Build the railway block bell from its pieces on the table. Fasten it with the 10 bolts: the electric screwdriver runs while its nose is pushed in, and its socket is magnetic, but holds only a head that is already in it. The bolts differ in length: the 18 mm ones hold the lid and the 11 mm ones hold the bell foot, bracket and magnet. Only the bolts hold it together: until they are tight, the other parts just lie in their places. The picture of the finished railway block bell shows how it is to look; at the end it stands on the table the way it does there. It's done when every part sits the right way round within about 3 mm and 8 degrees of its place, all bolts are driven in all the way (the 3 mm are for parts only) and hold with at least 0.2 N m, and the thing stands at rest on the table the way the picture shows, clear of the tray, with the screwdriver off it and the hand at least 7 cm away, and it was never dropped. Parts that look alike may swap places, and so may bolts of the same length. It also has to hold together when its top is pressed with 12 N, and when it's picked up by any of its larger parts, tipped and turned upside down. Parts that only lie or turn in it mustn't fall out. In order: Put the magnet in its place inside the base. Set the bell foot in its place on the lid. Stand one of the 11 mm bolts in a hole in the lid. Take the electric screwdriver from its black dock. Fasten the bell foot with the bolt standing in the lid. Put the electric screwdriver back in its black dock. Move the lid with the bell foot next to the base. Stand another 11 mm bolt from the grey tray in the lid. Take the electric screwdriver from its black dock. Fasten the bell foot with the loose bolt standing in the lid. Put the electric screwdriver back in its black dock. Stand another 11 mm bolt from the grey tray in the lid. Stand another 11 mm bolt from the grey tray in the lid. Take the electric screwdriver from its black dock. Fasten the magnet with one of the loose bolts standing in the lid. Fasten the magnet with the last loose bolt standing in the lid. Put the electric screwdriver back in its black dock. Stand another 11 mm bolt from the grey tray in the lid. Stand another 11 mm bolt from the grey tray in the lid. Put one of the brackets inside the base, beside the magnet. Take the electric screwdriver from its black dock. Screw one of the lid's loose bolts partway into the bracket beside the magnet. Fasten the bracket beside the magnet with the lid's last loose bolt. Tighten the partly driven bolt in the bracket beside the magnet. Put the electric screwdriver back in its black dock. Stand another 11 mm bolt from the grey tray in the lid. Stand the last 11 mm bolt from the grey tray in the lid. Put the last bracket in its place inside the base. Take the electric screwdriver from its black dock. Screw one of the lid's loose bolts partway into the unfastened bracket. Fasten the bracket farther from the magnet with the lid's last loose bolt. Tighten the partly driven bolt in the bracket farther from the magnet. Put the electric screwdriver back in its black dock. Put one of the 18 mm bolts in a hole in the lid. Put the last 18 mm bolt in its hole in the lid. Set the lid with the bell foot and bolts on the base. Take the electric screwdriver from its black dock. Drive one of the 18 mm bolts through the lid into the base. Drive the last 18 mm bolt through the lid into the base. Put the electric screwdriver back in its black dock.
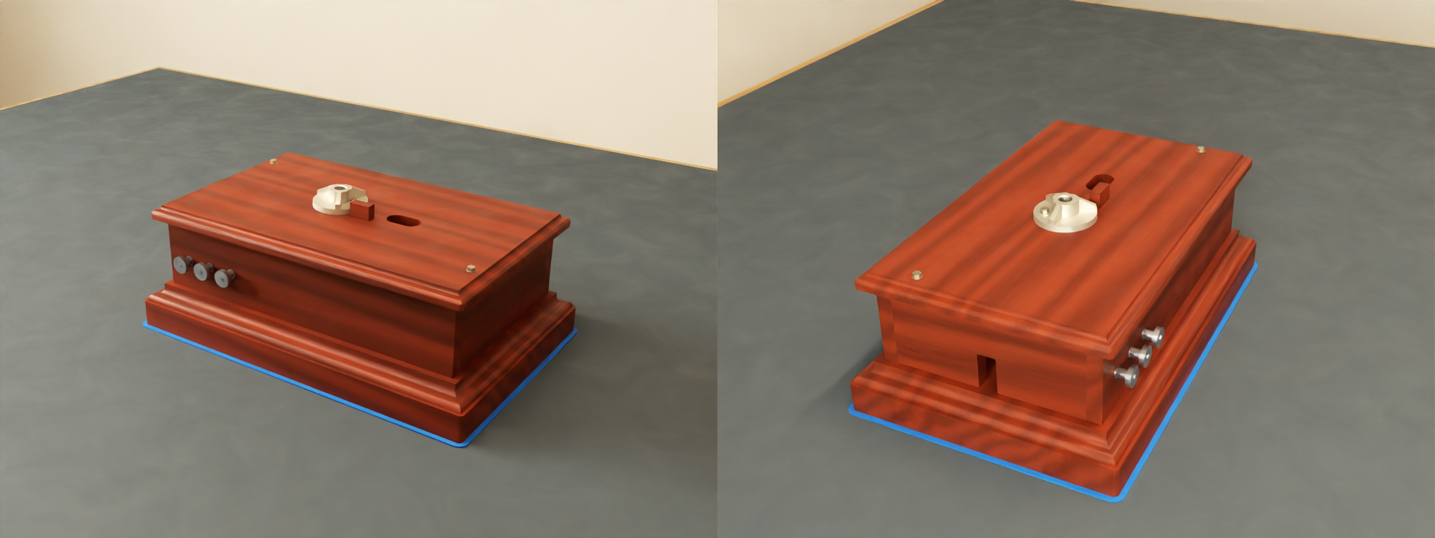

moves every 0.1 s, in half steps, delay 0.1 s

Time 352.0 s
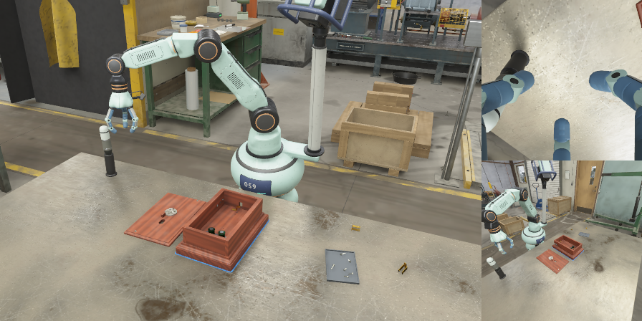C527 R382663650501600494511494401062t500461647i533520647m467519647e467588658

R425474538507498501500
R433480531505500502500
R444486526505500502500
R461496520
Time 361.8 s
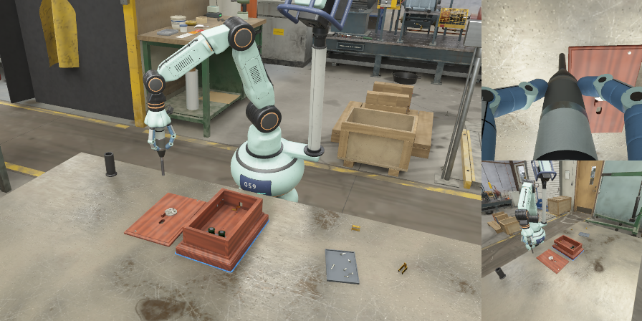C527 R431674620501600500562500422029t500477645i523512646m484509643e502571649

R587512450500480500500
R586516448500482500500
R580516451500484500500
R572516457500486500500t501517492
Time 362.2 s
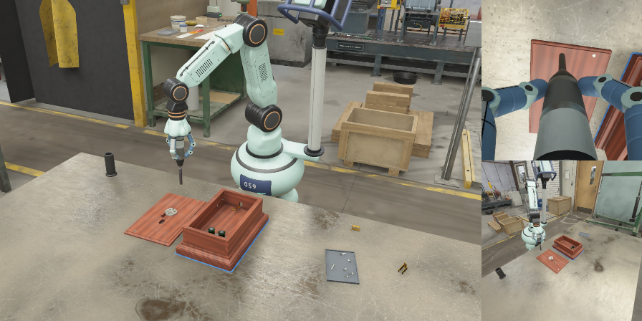C527 R450678609499600501573501431029t500477645i523512646m484509643e511569650

R562518467499488498500t501517492
R546518475499490498500t501517492
R528518484500492500500t501517492m515492492
R514518493t501517492
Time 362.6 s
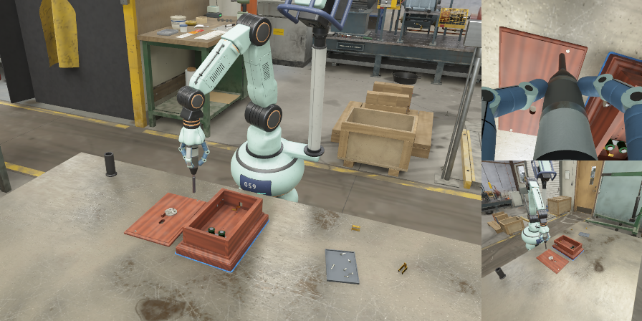C527 R460682603499600501578502437029t500477645i523512646m484510643e513569650

R504510498499498498500t501517492
R500502500t501517492
Rt501517492
Rt501517492
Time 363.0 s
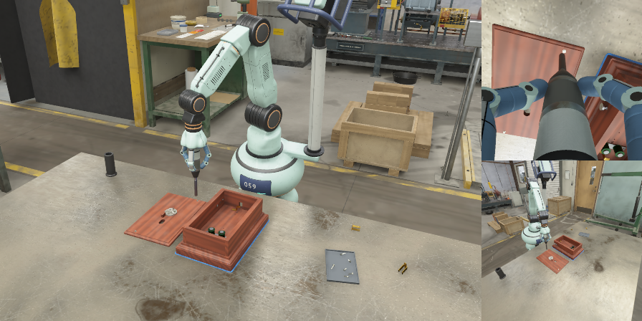C527 R461684603500600501578501438029t500477645i523512646m484510643e512569650

Rt501517492
Rt501517492
Rt501517492
Rt501517492
Rt501517492
Rt501517492
Rt501517492
Rt501517492
R500506500i475486485m516490490
R503518501501500497500
R503522501
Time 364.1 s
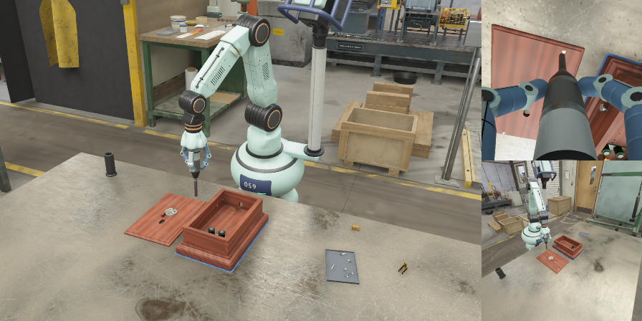C527 R461686603501600501579500438029t500477645i522513646m483509643e511570648

R501516502i476485486
R503510501
Rm517491490
hold
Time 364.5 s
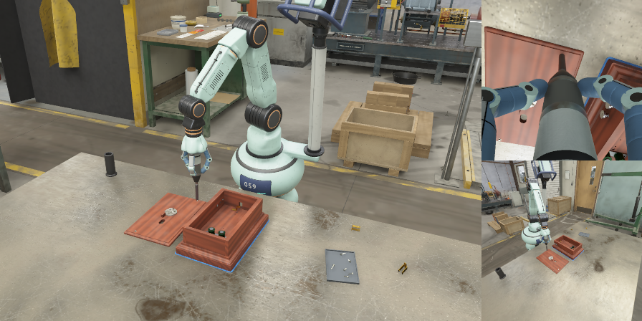C527 R462689603501600501578500438029t500477645i522513646m483509643e510570647

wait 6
R500500500
R500506500
R500512500
R500512500t500516492
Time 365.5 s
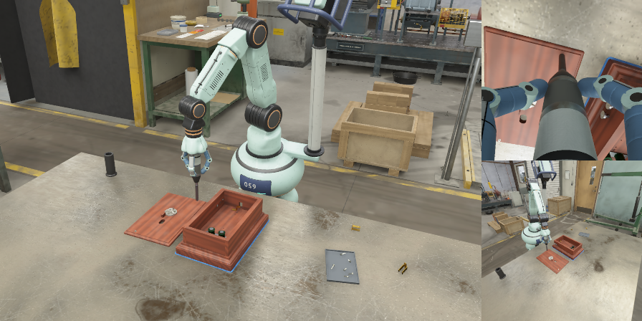C527 R461690603501600501578500438029t500477645i522513646m483509643e509570647

R500510500
hold
R501506502
hold
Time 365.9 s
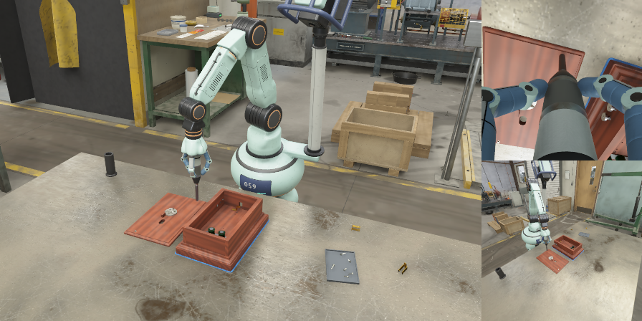C527 R461691603501600501579500438029t500477644i522513646m484509643e509571646

R500506500
hold
Ri475486486
Rm516490491
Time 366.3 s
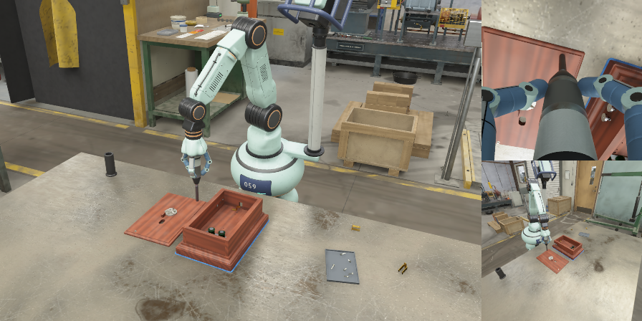C527 R461691603501600501579500438029t500477644i522513646m484509643e509571646

hold
hold
R501502502
R501494502
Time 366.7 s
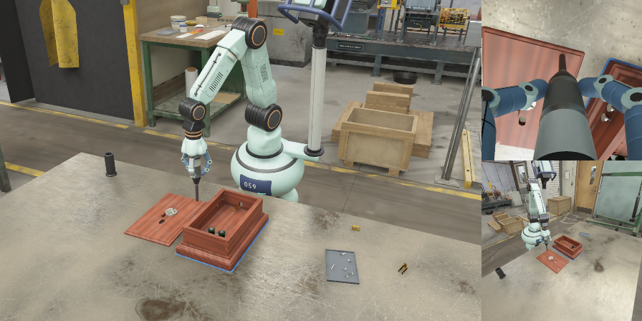C527 R461691603501600502579500438029t500477644i522513646m483509643e509571646

R501484502
R502474499m517491490
R500468496
R500474496i477485486
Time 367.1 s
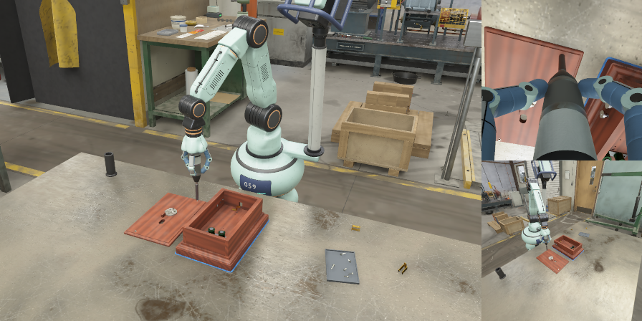C527 R462687603501600501578500438029t500477645i521514646m483509643e511570648

R498482496
hold
hold
hold
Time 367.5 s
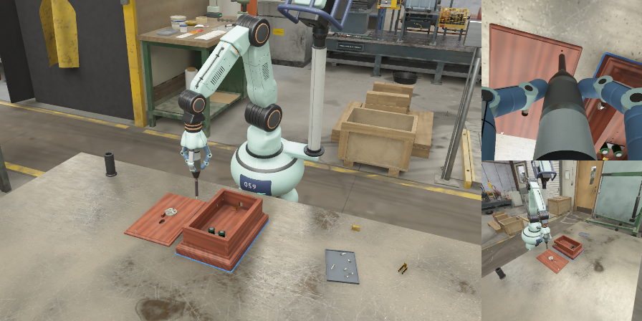C527 R461684602501600501578500438029t500477645i521514646m483509643e512569649

hold
Ri477484486
hold
hold
hold
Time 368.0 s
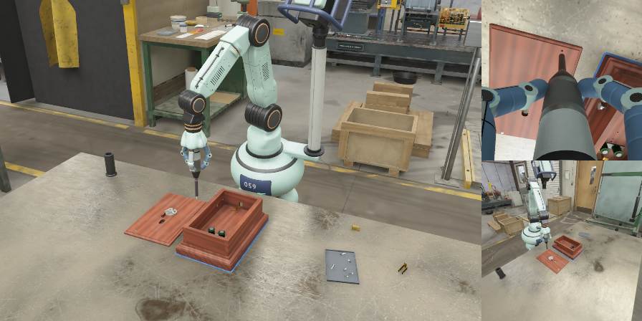C527 R461684602501600501578500438029t500477645i521513646m483509643e512569649

hold
R500496500
R502482495
R505468488
R513452473
R521440453499500498500
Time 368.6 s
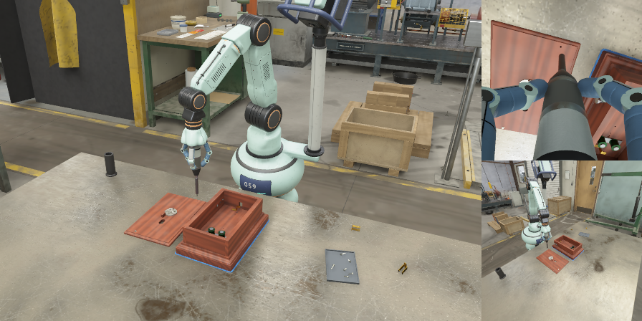C527 R463678599501600501578500438029t500477645i521513646m483509643e514569651

R530434436
R536434426
R537438419
R536446417
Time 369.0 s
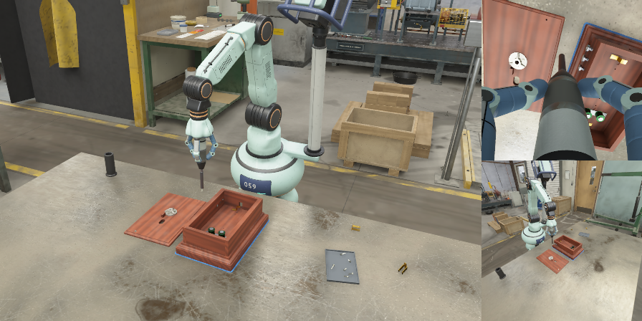C527 R470664583501600501578500438029t500477645i521513646m483509643e515569650

R539462413
R542478410
R542492405
R541506403
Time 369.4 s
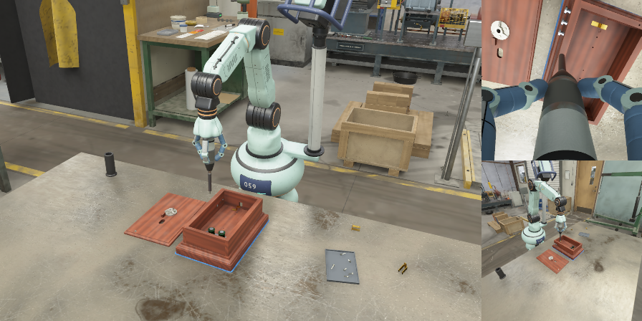C527 R479658563501600502578501438029t500477645i521513646m483509643e512572639

R540522406
R538530411
R536534417
R532538426
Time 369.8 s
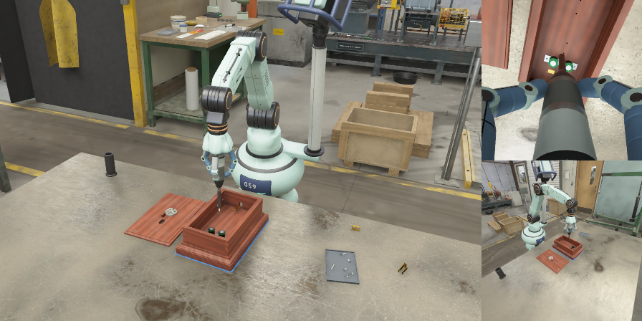C527 R487664543501600502578501438029t500477645i521513645m483509643e510581624

R525538443
R520536459
R512530476
R505522488
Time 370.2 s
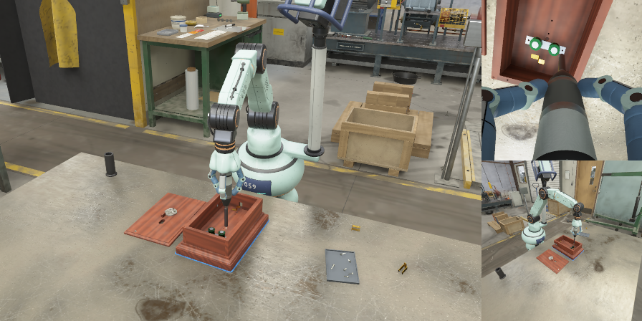C527 R492673534501600502578500438029t500477645i521513645m483509643e510587615

R500510496
hold
hold
hold
hold
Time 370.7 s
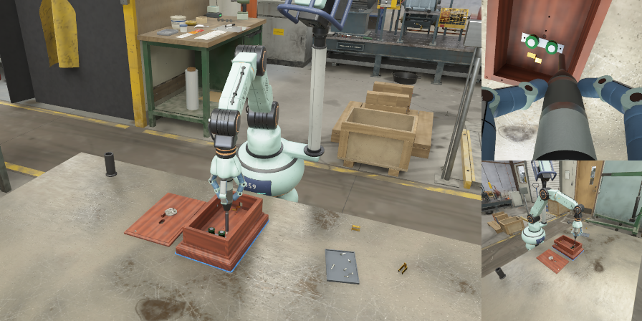C527 R492674533501600501578500438029t500477644i521513646m483509643e510588614

Rm518491489
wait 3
R501502502i476485486m517491490
R500510504
R498516505
R498516505
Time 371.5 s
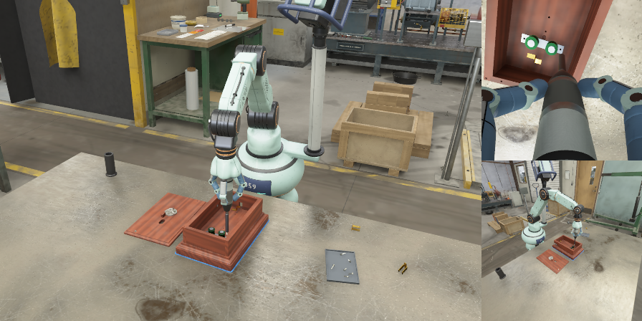C527 R492676533501600501578500438029t500477644i521513645m483509643e510588614

R500512504
R501508502
R500506500
hold
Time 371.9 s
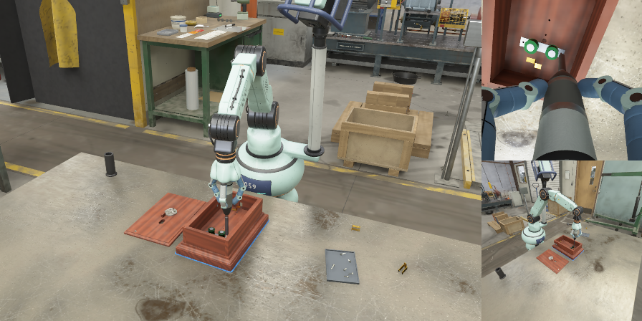C527 R492679534501600501578500438029t500477644i521514645m483509643e510588614

hold
hold
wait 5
R499498503
hold
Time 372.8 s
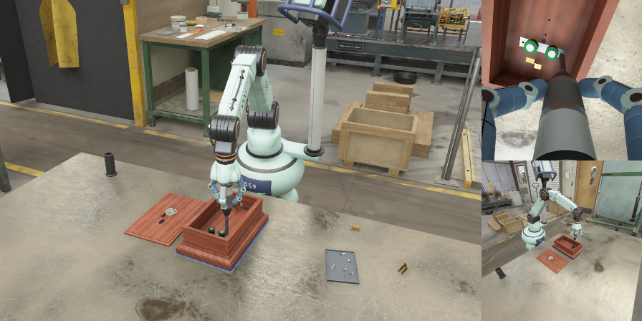C527 R492679534501600501578500438029t500477644i521514645m483509643e510588614

R498498501
R500500500
R500502500
R500504500
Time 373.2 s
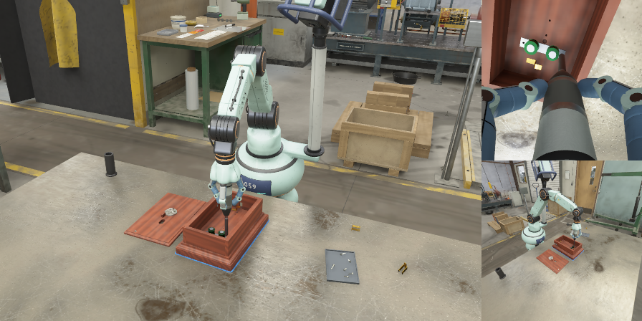C527 R492680534501600501578500438029t500477644i521514645m483509643e510588614

hold
R500502500
hold
hold
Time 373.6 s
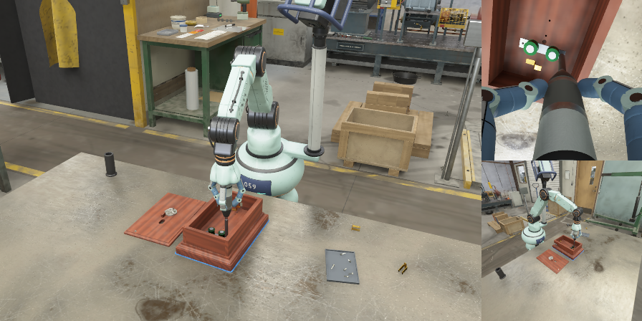C527 R492681534501600501578500438029t500477644i521514645m483509643e510589613

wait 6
R500500500
R500506500
R500510500
R501514502
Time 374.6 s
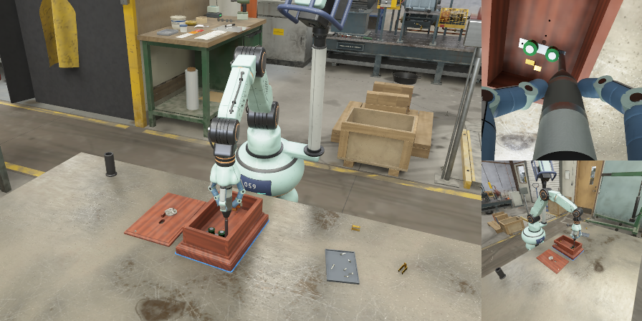C527 R492682534501600501578500438029t500477644i521514645m483509643e510589613

R500514500
R500510500
R500510500
R500512500
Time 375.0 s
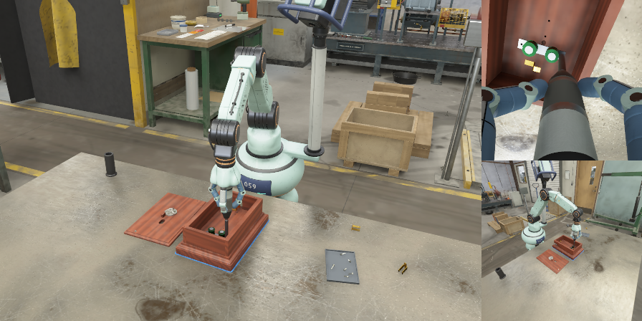C527 R492683534501600501578500438029t500477644i522513645m484509643e510589613

R500514500i476486486
hold
R500514500m516491491
hold
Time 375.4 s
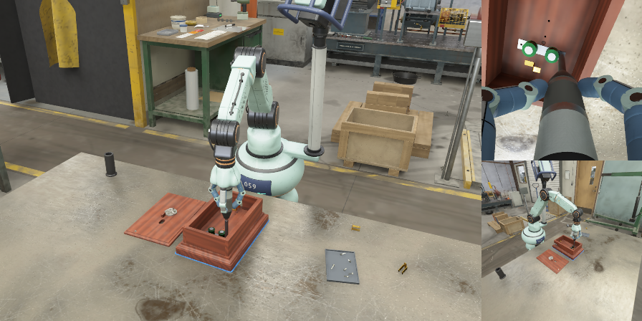C527 R492683534501600501578500438029t500477644i522513645m484509643e510589613

R500516500m516490491
hold
hold
hold
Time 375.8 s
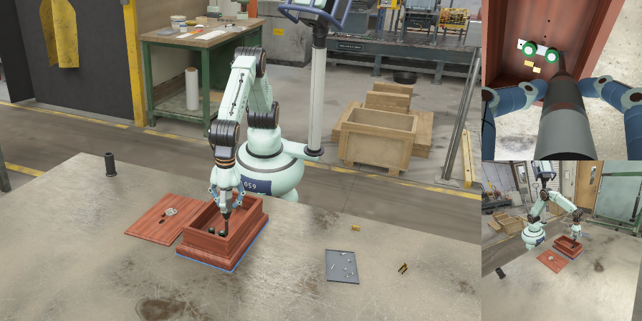C527 R492683534501600501578500438029t500477644i521513645m483509643e510589613

hold
R500516500
hold
hold
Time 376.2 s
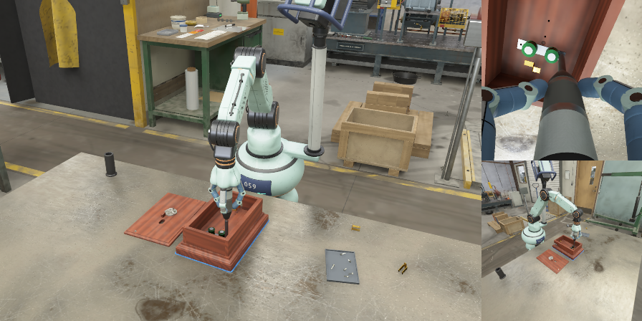C527 R492683534501600501578500438029t500477644i521513645m483509643e510589613

hold
R498516501
hold
R500516500
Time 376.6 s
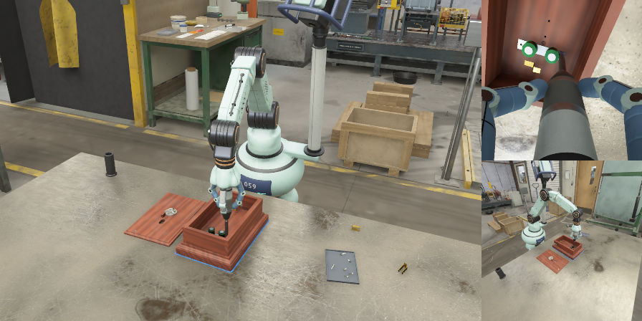C527 R492683534501600501578500438029t500477644i521513645m483509643e509589613

hold
hold
R500516500
hold
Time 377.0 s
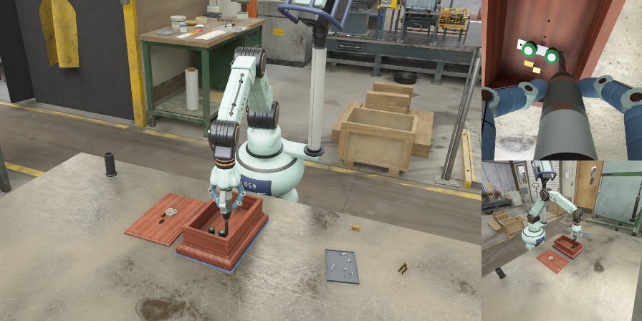C527 R492684534501600501578500438029t500477644i521513645m483509643e509589612

Ri475486486
R500516500
hold
R500516500
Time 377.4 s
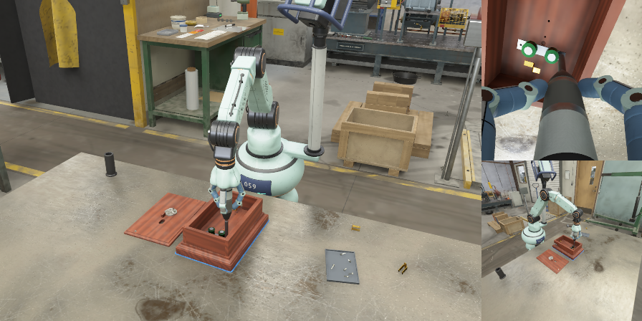C527 R492684534501600501578500438029t500477644i521514645m483509643e509589612

Rm516490491
R500518500
hold
R500516500
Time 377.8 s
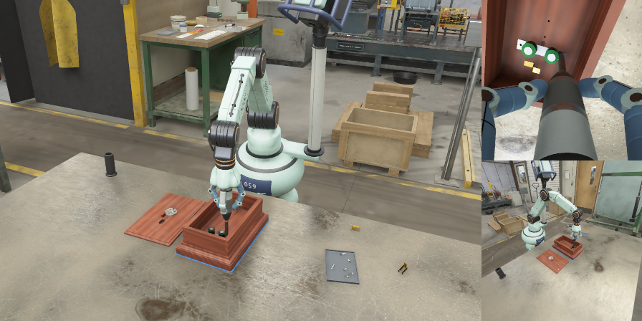C527 R492684534501600501578500438029t500477644i521514645m483509643e509589612

hold
hold
hold
Ri472490485m512487491
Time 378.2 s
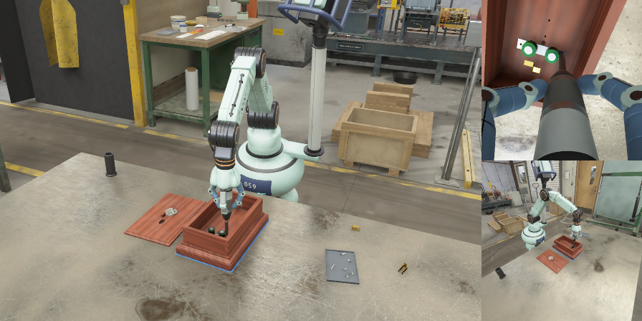C527 R492684534501600501579500439029t500477644i524511645m485510642e510589612

R501518502
hold
R500516500m514489491
Ri476485487m517491491
